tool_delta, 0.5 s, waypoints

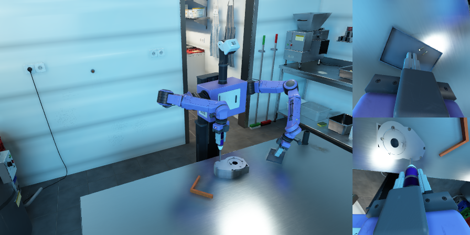R 226 750 1228, 0 100 0, -76 0 -65, 35. L 628 944 1341, -33 94 8, 25 1 97, 2. Base. Camera 964, -2 43 90, 100 5 0

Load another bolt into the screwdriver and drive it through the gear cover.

R500499501500500500490 L500500501500500500498 B500500500
